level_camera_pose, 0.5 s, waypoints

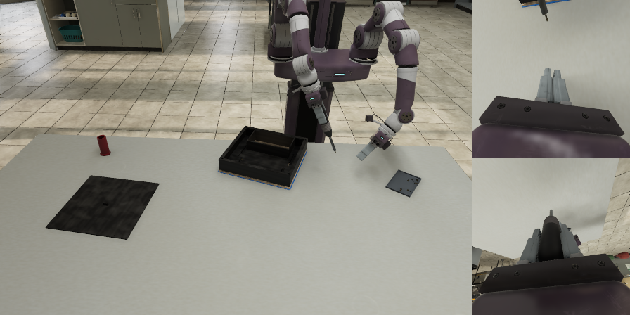R 338 622 1182, 43 90 -12, 28 0 96, 35. L 510 779 1148, -63 76 -17, 31 45 84, 5. Base. Camera 877, 0 56 83, 100 0 0
R585656546543590488528500596035 L627695537437576483531545584005 B500500500

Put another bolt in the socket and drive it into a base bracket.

R567656536524596489575489565025 L642697525450583476581555522007
